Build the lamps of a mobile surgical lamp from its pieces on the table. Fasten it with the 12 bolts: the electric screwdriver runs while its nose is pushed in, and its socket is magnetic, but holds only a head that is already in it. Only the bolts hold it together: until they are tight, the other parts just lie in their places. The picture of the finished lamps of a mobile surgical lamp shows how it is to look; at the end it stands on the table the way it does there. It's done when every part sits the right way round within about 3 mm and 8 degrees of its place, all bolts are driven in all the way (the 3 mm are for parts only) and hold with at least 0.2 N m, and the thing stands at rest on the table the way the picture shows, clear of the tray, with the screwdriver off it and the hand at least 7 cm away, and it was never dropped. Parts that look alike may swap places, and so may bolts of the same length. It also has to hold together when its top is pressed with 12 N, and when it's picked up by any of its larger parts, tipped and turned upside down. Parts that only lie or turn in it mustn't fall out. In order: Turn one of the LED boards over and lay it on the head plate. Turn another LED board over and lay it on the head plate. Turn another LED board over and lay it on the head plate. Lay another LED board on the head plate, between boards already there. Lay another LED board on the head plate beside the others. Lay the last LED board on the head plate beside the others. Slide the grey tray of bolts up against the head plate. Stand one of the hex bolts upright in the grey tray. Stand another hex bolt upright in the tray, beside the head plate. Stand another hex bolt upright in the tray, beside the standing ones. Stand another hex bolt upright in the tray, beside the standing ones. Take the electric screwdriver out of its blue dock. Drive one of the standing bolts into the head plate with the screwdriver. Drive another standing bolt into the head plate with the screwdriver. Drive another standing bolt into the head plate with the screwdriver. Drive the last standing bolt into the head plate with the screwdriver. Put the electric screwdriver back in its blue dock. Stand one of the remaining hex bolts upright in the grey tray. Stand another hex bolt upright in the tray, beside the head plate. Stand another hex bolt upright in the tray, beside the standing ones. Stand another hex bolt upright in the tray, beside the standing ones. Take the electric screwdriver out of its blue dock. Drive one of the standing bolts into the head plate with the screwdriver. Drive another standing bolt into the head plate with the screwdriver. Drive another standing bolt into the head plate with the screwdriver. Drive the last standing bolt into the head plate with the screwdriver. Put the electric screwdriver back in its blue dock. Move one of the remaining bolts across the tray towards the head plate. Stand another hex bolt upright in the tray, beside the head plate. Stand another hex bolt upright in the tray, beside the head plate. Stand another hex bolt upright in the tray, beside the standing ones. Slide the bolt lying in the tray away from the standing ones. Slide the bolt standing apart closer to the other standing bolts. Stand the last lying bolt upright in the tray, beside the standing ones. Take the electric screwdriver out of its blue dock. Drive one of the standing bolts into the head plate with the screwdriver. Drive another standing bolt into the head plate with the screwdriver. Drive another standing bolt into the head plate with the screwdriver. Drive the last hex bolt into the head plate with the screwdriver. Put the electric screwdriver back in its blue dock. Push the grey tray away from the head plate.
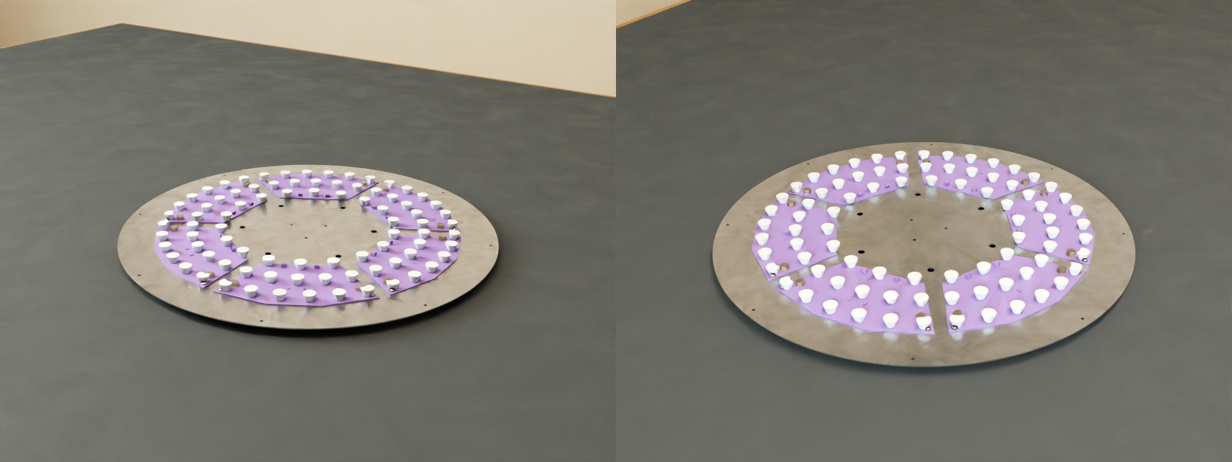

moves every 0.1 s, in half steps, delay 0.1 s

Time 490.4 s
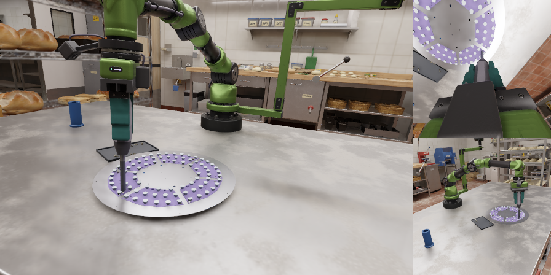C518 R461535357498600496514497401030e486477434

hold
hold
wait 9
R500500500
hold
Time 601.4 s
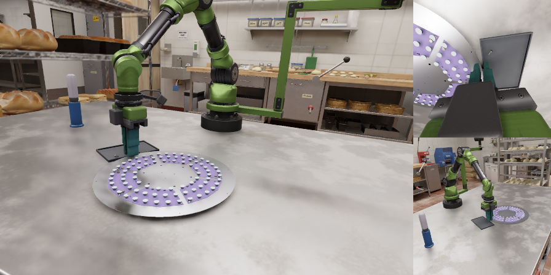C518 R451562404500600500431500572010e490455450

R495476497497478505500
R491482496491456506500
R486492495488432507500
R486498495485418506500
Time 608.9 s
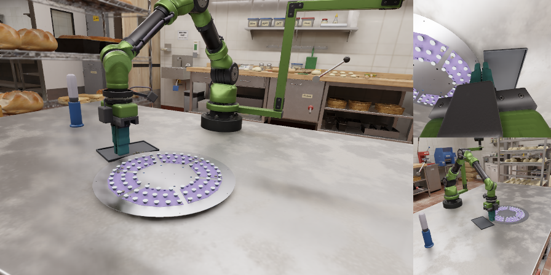C518 R446560399500600500427500568006e487458448

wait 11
R501502502
R502510501
R503516503
R506514507
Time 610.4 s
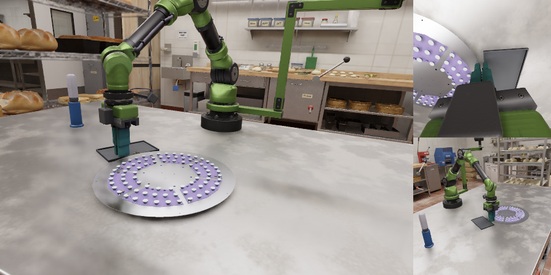C518 R446562400500600500427500568006e487458448

R509506510
R511502510
R511500510
hold
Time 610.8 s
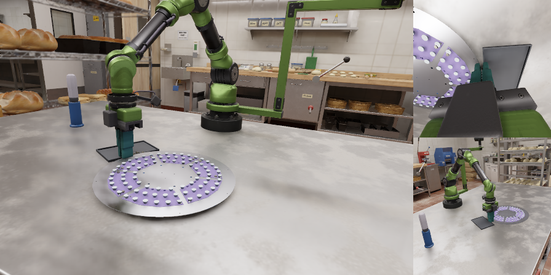C518 R448563402500600500427500568006e487457449

R502500501
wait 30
R500500500500500500503
hold
hold
R500494500
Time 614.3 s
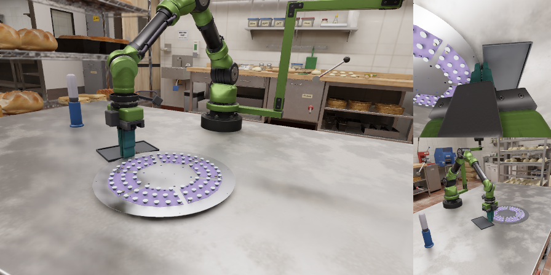C518 R449563402500600500427500568009e488457449

R501486502501502498507
R508476508510504491500
R517472518521506480500
R528478528534512466500
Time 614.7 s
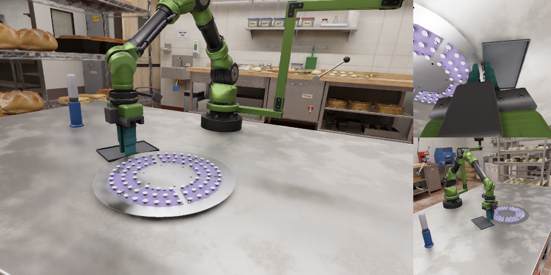C518 R449560403503600503428500569016e488456449

R534490532540514458500
R527506524530512467500
R514516513516506481500
R505512505506502492500
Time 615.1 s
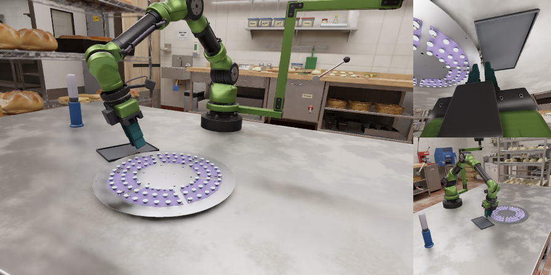C518 R456558409529592525434500575016e483464445

hold
hold
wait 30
R500502500500500500497
R499508502
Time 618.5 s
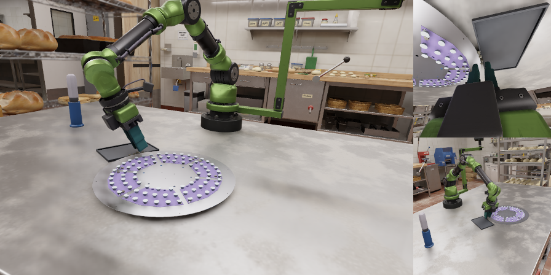C518 R456559409532591527435500576016e481467444

R499516502
R499514502501500502500
hold
hold
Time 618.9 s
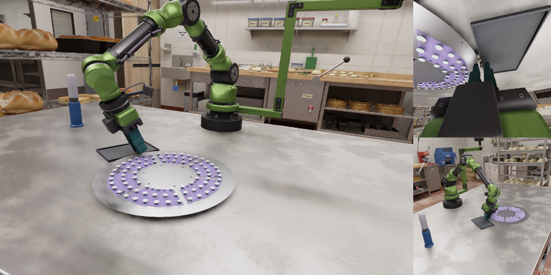C518 R456561410532591528435500576013e481467443

hold
R500500500500500500497
hold
R500500500500500500497
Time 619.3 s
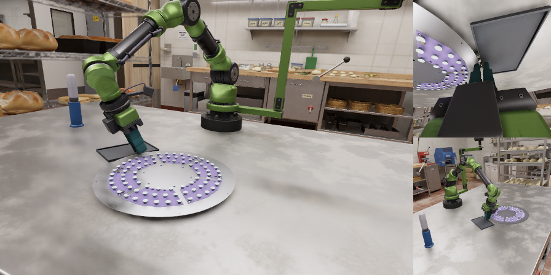C518 R456562410531591528435500576009e481467443

hold
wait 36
R500494500
R499486502
R497484513
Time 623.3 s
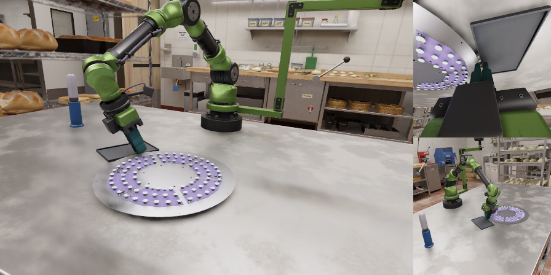C518 R456561410532591528435500576006e481467443

R494490531
R492500541
R494508539
R497512528
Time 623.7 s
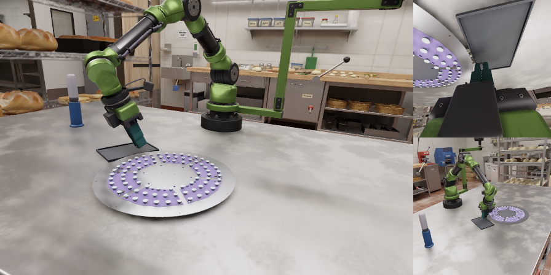C518 R455559415531591527435500576006e481464446

R497514513
R499512502
R500508500
hold
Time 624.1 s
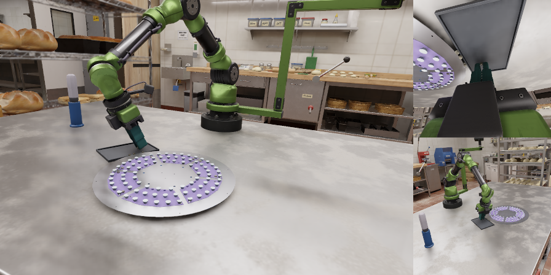C518 R454562419532591528435500576006e481463447

hold
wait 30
R500500500500500500504
hold
R500498500
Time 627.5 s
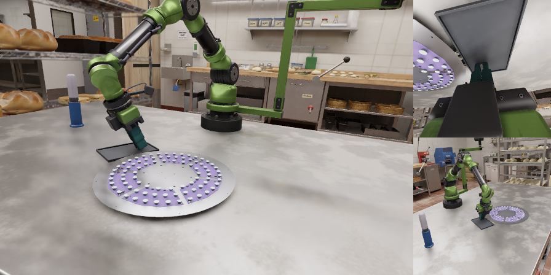C518 R454562419531591528435500576006e481463447

R500492500
R503484495497500503505
R506478490490502511500
R511480478478506527500
